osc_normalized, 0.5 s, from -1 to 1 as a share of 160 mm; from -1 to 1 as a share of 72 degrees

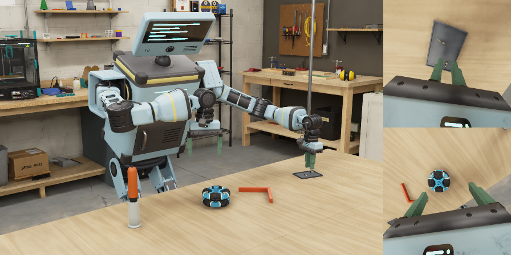R 483 -73 224, 0 0 -100, -50 -86 0, 100. L 464 568 41, 0 -1 -100, -98 18 0, 21. Base. Camera 1824 -1125 707, -78 58 -22, 60 80 -1

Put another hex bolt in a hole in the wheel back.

[0.000, 0.000, 0.000, 0.000, 0.000, 0.000, -0.81, -0.003, 0.006, -0.013, 0.000, 0.000, 0.000, 0.61, 0.000, 0.000, 0.000]
